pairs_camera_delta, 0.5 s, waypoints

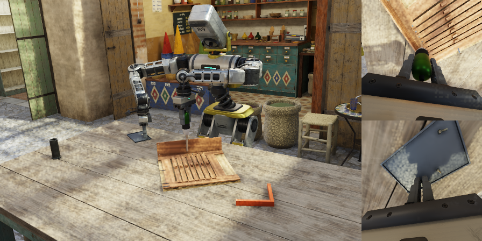R -200 82 1959, 6 95 30, -10 -30 95, 6. L 22 1 1596, 5 95 30, -60 27 -75, 36. Base. Camera 677, -6 -95 -30

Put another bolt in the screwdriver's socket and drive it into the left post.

R: position x=-14 y=-4 z=-6 rotation rx=+0.0 ry=-0.1 rz=+0.0 grip=-6 | L: position x=+0 y=-1 z=+0 grip=-10 | base forward=+0 left=+0 turn_left=+0.0
